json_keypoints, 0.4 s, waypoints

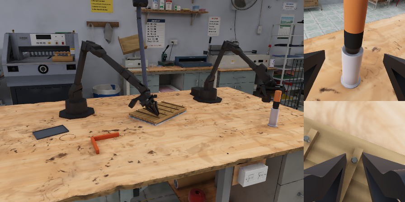R 346 -53 808, 35 46 -81, 82 -57 3, 17. L 548 558 897, 77 -54 -34, -58 -82 1, 63. Camera 1417 -471 1230, -90 33 -29, 34 94 1
{"right": {"points": [304.3, -108.7, 905.1, 331.2, -42.4, 807.0, 361.6, -63.5, 808.1]}, "left": {"points": [455.6, 623.8, 938.0, 523.6, 524.6, 897.3, 571.5, 592.4, 896.8]}}

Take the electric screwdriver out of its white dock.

{"right": {"points": [294.4, -121.2, 955.7, 319.6, -54.3, 857.4, 352.2, -76.8, 858.4]}, "left": {"points": [455.6, 623.8, 938.2, 523.6, 524.6, 897.4, 571.5, 592.3, 897.1]}}
